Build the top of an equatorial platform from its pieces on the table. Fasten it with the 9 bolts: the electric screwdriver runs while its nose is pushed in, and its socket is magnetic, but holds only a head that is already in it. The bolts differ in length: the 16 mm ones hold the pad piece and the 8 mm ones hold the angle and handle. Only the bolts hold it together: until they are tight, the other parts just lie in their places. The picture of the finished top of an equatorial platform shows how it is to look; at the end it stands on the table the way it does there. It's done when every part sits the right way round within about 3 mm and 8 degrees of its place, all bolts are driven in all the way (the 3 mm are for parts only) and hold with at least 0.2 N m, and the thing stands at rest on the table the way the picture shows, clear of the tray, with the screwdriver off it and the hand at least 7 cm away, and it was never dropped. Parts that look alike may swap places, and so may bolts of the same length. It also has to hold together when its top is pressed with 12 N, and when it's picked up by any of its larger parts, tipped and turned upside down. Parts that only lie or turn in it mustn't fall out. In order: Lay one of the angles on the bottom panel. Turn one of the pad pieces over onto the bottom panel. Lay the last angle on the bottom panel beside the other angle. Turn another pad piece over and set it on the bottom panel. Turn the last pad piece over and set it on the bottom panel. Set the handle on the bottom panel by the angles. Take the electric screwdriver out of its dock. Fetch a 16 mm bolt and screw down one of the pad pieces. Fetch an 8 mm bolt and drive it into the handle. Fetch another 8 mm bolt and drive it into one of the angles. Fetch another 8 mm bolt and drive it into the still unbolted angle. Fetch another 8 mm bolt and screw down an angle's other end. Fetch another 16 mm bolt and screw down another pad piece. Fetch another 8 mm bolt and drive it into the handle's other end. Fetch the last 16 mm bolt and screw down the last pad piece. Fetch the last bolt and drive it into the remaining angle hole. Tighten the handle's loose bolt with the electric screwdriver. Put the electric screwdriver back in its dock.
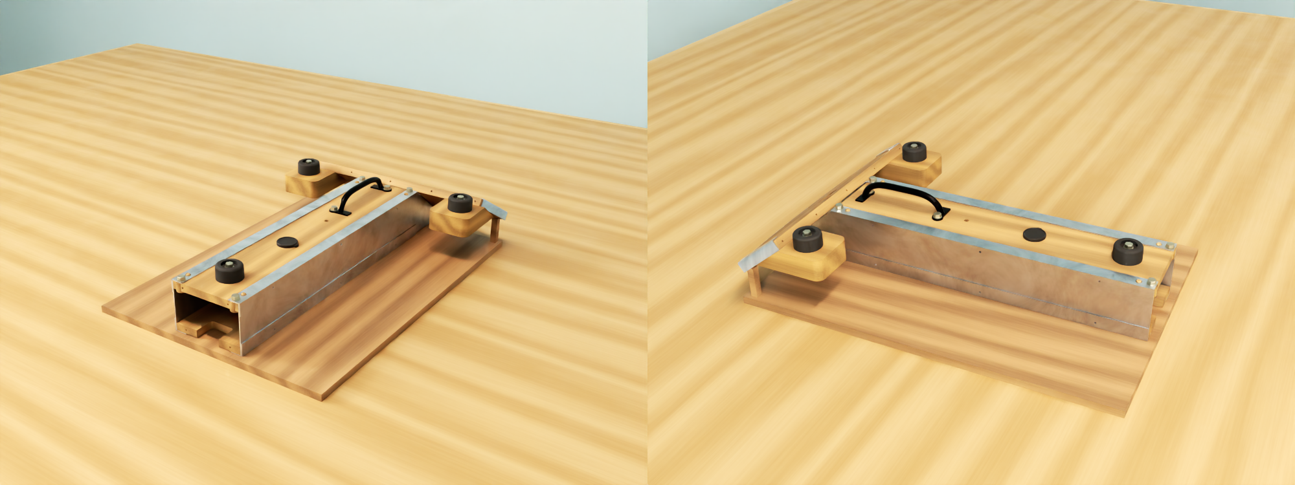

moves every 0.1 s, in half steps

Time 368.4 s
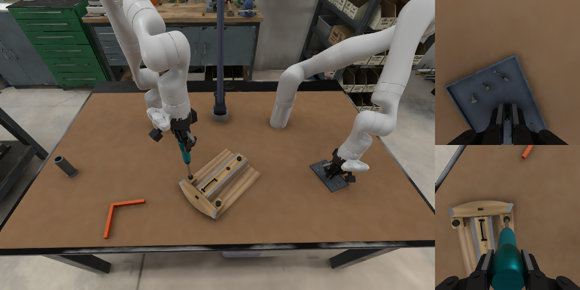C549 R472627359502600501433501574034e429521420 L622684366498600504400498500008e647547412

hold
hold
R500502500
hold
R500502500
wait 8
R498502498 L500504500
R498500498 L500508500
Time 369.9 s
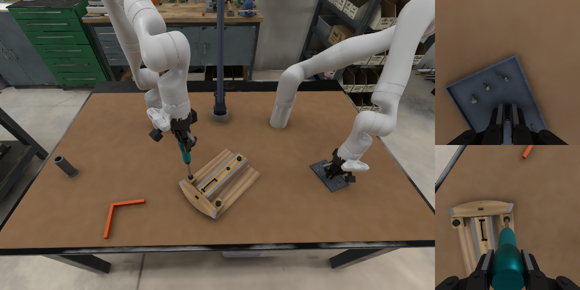C549 R472627359503600501433501574034e430521420 L622685366498600504400498500008e647547412

hold
R498500498
L500504500500500500495
hold
hold
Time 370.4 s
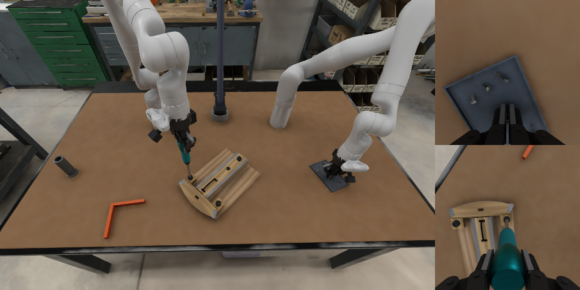C549 R471627359503600501433501574034e430521420 L622685366498600505400498500002e647547412

hold
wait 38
R500500500
hold
R502502500
hold
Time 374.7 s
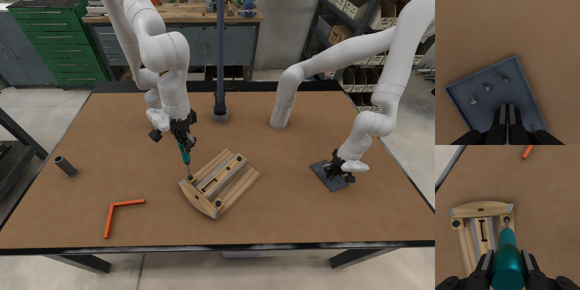C549 R471627359502600501433500574034e430521420 L622685366498600505400498500002e647547412

hold
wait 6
R502500500
hold
hold
R502498500
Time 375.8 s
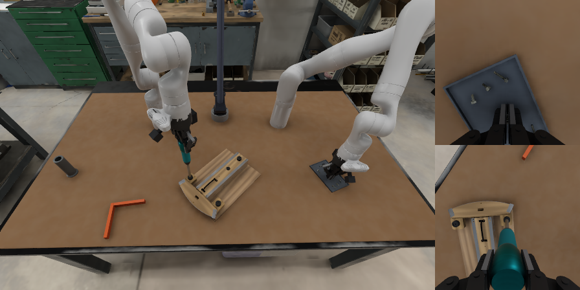C549 R472627359502600501433500574034e430521420 L622685366498600505400498500002e647547412

hold
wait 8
R502500500
R502500500500500500500
hold
R502500500
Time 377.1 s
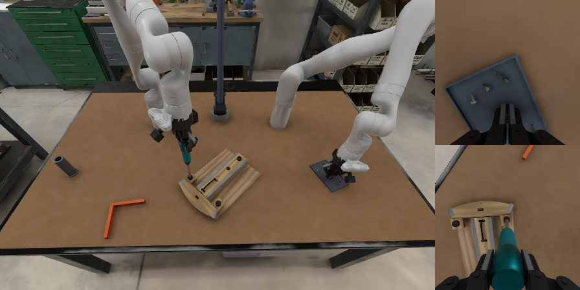C549 R472627359501600501433500574034e431521419 L622685366498600505400498500002e647547412

hold
hold
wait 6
R502500500500500500500
hold
R502500502
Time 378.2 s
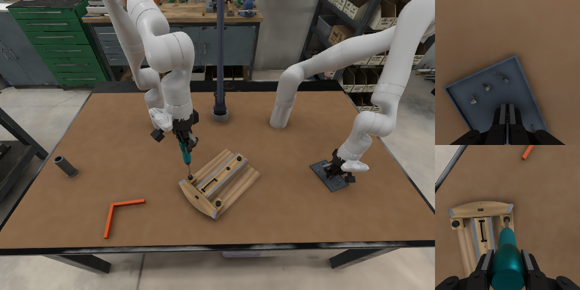C549 R472627359500600501433499574034e431521419 L622685366498600505400498500002e647547412

hold
hold
R502500500
hold
hold
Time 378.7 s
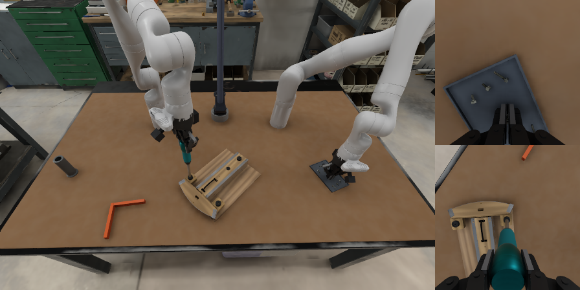C549 R472627359500600501433499574034e431521419 L622685366498600505400498500002e647547412

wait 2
R500506500
R500514500
R500520500
R500520500
R498520500500500500500
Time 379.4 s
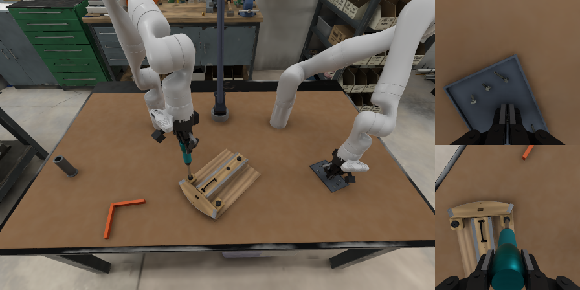C549 R472628359500600501433499574034e431521419 L622685366498600505400498500002e647547412

R498520500
R498522500
hold
hold
hold
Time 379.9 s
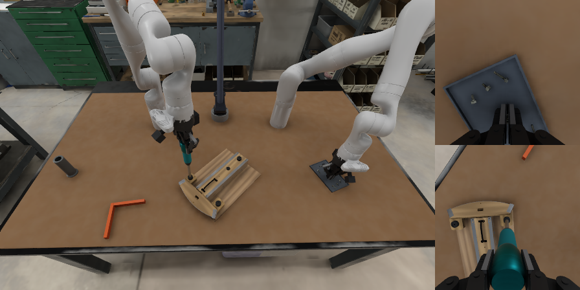C549 R473628359500600501433499574034e431521418 L622685366498600505400498500002e647547412

R498522500
hold
R498522500
hold
R498522500
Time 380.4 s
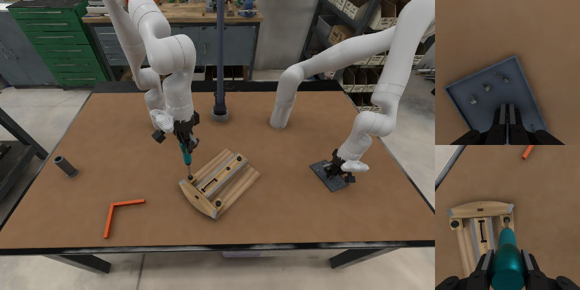C549 R473629359500600501433499574034e432521418 L622685366498600505400498500002e647547412

hold
R498522500
R498524500
hold
hold
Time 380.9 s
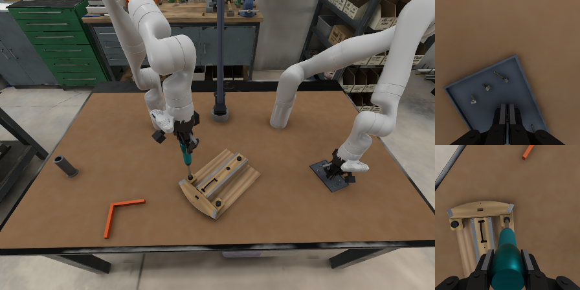C549 R473629359500600501433499574034e432522418 L622685366498600505400498500002e647547412

hold
hold
hold
R498524500
hold
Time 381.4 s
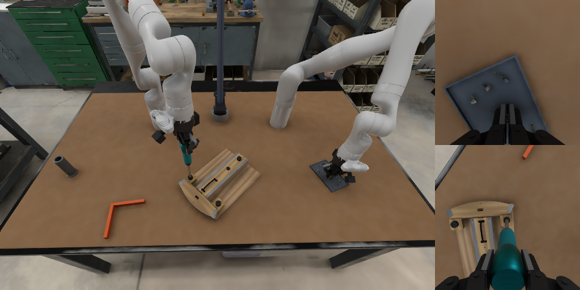C549 R473629359500600502433499574034e432522418 L622685366498600505400498500002e647547412

hold
R498524502
hold
hold
R498524500
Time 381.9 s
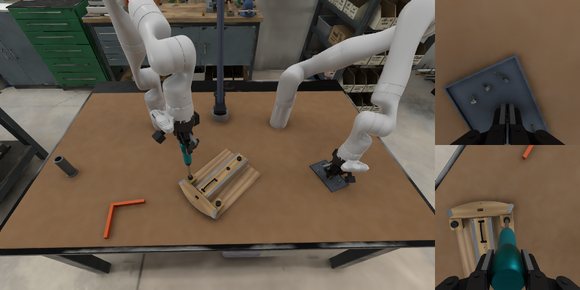C549 R473629359500600501433499574034e432521418 L622685366498600505400498500002e647547412

hold
hold
hold
hold
hold
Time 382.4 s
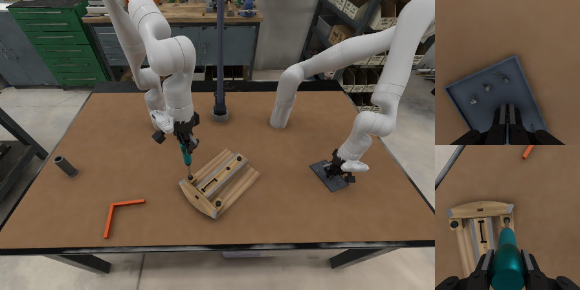C549 R473629359500600501433499574034e432522418 L622685366498600505400498500002e647547412

hold
hold
hold
hold
hold
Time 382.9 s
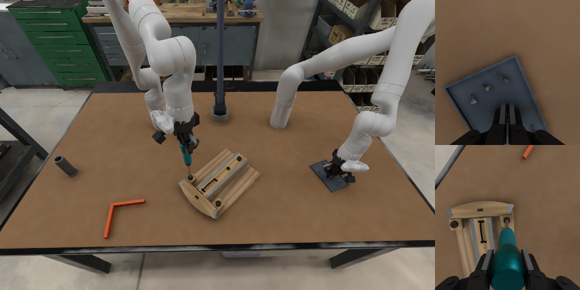C549 R473630359500600501433499574034e432522418 L622685366498600505400498500002e647547412

hold
hold
hold
hold
hold
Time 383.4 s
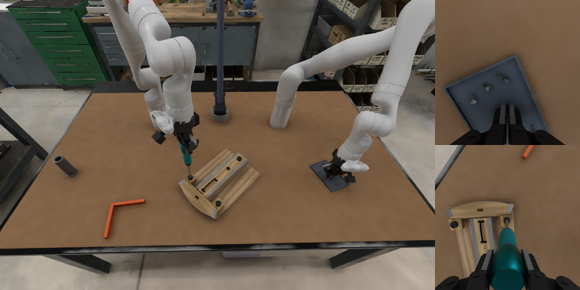C549 R473630359500600501433499574034e432522418 L622685366498600505400498500002e647547412

hold
hold
hold
hold
hold
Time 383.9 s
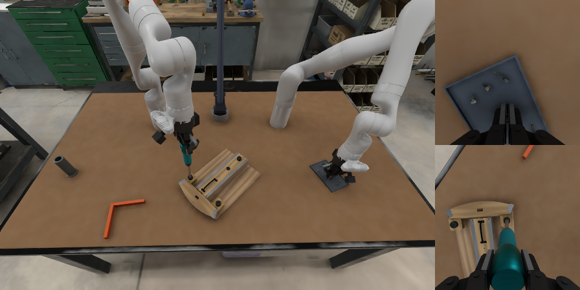C549 R473630359500600501433499574034e432522418 L622685366498600505400498500002e647547412

hold
hold
hold
hold
hold
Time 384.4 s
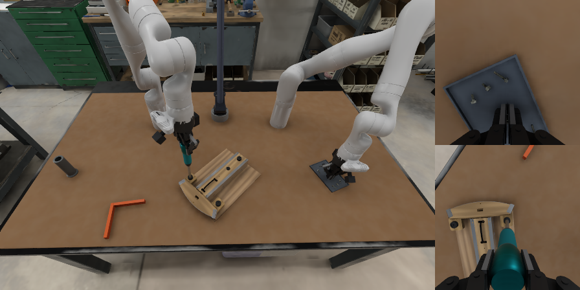C549 R473630359500600501433499574034e432522418 L622685366498600505400498500002e647547412

hold
hold
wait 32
L500502500
R498510500 L498486500
R498502500 L492468498500496502500
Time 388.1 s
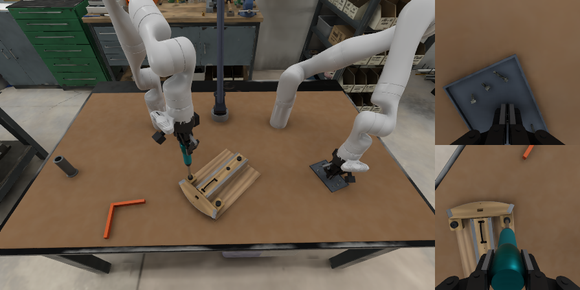C549 R473630359500600501433499574034e432522418 L621684366497600505400497500002e647547412

R492500498502500494500 L472458488502486510500
R482500494502500490500 L444464479508474518500
R472504492504502484500 L421480469512464524500
R466504493504500480500 L407496463514456528500
R460508493506500476500 L405504464518454530500
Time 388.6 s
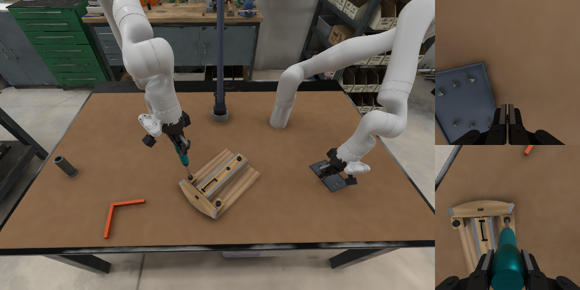C549 R467629357512599504433505574034e426521420 L607677359481598509405483474002e647548410

R460508491506500476500 L405504462520456530500
R462512491506500478500 L405504461522456528500
R464512491506502480500 L405502461524456528500
R472510494504502484500 L405500463526458526500
R480508494502500488500 L405502463528460526500
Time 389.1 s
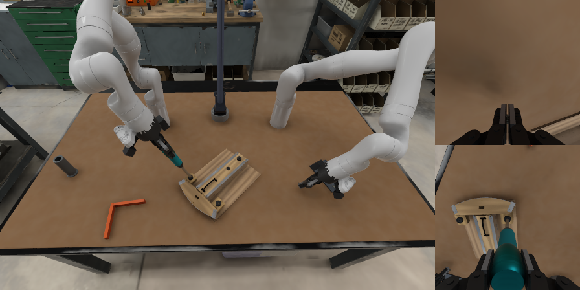C549 R458631355532594509435515575034e417521418 L584677347453587515429473434002e648561396

R490506496500500494500 L403502462530462526500
R494502498 L407502461532462523500
R496498500500500500500 L407502461534462523500
R498494498 L407502465536466521500
R498490498 L420502469532472519500
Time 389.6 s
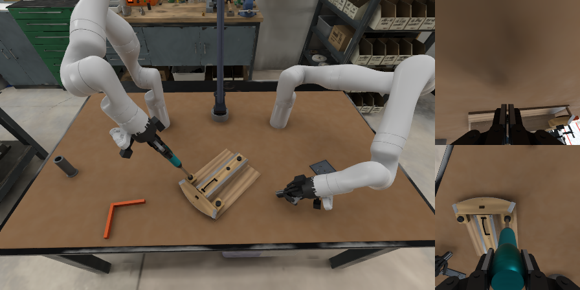C549 R456631355535593510435517575034e415522417 L561679336431570519461487409002e645577381

R498482498 L436500473526478516500
R500468500500500498500 L456502481520482512500
R506458498498498498500 L470502488514488508500
R530466494494492496500 L482502492508494506500
R556482491490486494500 L490500494504496504500
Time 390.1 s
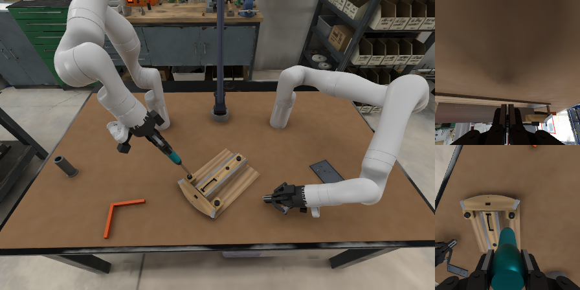C549 R458624354535593508434519573034e416521420 L550680331422559520475500403002e642587374

R570500491486482492500
R572504489482480490500
R574506491482480490500
R576506491484480492500
R576506489482480494500
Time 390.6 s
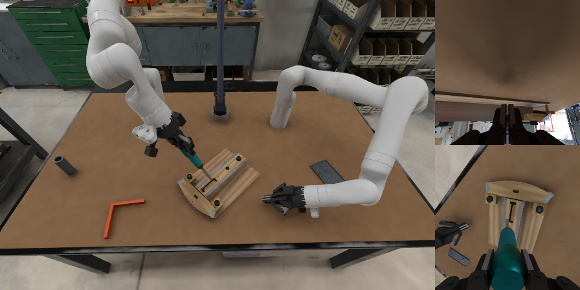C549 R478626351541591502424533556034e419521418 L549680331421558520476501403002e642587374

R576508489482480494500
R574508489482482492500
R574508487482482492500
R576506487480482494500
R578508489480480494500
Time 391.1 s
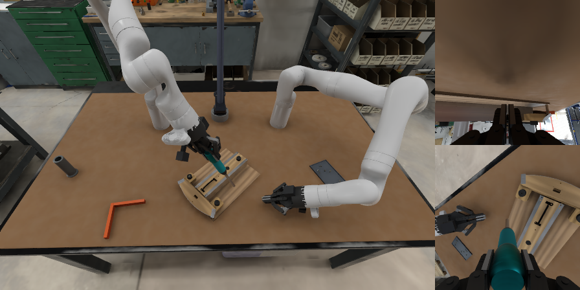C549 R498628348546589495418544536034e423523413 L549680331421558520476501403002e642587374

R576508489480480494500
R572508487480482496500
R564510489484486496500
R550514491488490498500
R532518491492494498500
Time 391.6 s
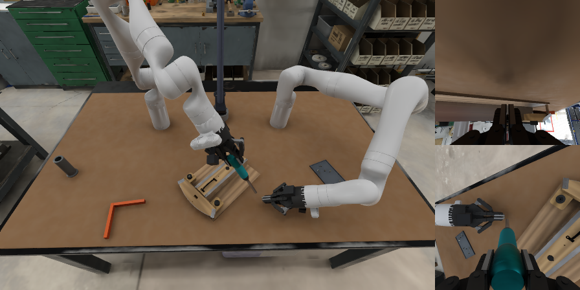C549 R516631345549586489415550516034e430526407 L549680331421558520476501403002e642587374

R522520494
R510514496
R506510500
R502502498
hold
